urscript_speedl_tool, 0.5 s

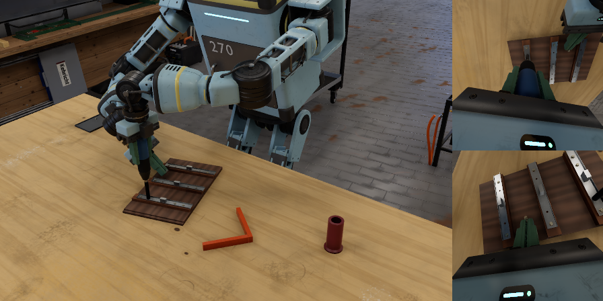R -225 806 1287, 65 71 -29, -41 0 -91, 2. L -255 674 1153, 0 100 1, 63 0 77, 35. Base. Camera 836, -2 50 87, 100 3 0

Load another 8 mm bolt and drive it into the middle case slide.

speedl(in_tool([-0.012, -0.001, 0.011, 0.00, -0.01, -0.01]), a=5) # right
rq_move(255) # right
speedl(in_tool([0.000, 0.001, -0.014, 0.00, 0.00, 0.00]), a=5) # left
rq_move(254) # left
set_base([0.000, 0.000, 0.000])
